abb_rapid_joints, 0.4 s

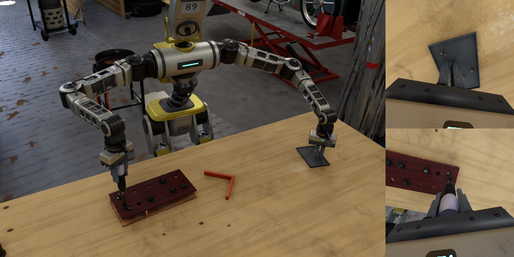R joints 80 72 -79 92 -93 92 -10, 438 -419 956, 0 1 -100, 50 -86 0, 34. L joints 66 59 -90 60 -91 66 -40, 470 479 775, 0 0 -100, -67 -75 0, 7. Torso joints 416. Base. Camera 1428 -606 1794, -76 36 -55, 42 91 0
T_ROB_R: MoveAbsJ [80.4,72.0,-78.8,92.3,-92.7,91.7,-10.2], vmax, fine, tool0;
T_ROB_R: g_MoveTo 34.2;
T_ROB_L: MoveAbsJ [65.9,58.6,-89.5,60.1,-90.9,66.4,-40.3], vmax, fine, tool0;
T_ROB_L: g_MoveTo 7.4;
Set_torso [415.8];
Set_base [0.0,0.0,0.0];

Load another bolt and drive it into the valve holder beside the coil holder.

T_ROB_R: MoveAbsJ [80.1,72.1,-78.9,92.3,-92.8,91.5,-10.2], vmax, fine, tool0;
T_ROB_R: g_MoveTo 0.0;
T_ROB_L: MoveAbsJ [65.8,58.5,-89.6,60.1,-90.9,66.2,-40.3], vmax, fine, tool0;
T_ROB_L: g_MoveTo 8.7;
Set_base [-0.2,0.0,0.0];
